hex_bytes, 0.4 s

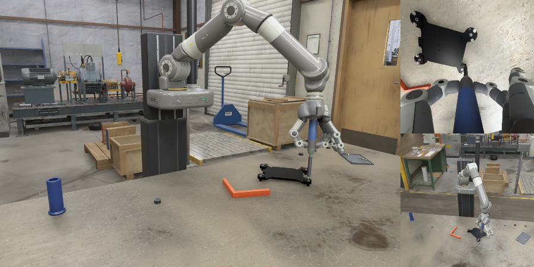R 417 290 1048, -1 99 -14, 100 0 -7, 22, tips 0 -26 157, 30 103 174, 0 20 159, -30 95 176. Base. Camera 426, 0 22 98, 100 0 0

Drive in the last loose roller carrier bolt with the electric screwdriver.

8047DF804800800800F2A800800800800800800800800800800800800800800800
